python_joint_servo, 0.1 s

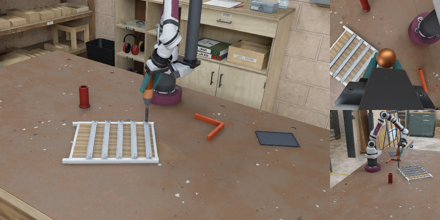R joints -32 21 115 -40 79 131, 260 84 162, -15 -43 -89, -94 35 -1, 36. Camera 1260 739 690, -77 -44 -46, -52 85 6
arm.servo_j([-0.563, 0.368, 2.005, -0.703, 1.383, 2.278])
arm.gripper.move(0.036)

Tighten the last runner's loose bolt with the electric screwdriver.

arm.servo_j([-0.560, 0.373, 1.999, -0.707, 1.393, 2.269])
arm.gripper.move(0.027)
